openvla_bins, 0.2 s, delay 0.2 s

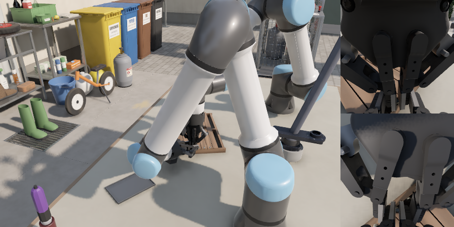R 91 119 1143, 1 88 47, -79 -28 55, 5. L 79 128 1135, 67 -2 74, 70 32 -63, 32. Camera 1454, -2 -88 -47

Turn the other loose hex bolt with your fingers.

128 128 128 128 128 128 0 128 128 128 128 127 128 0
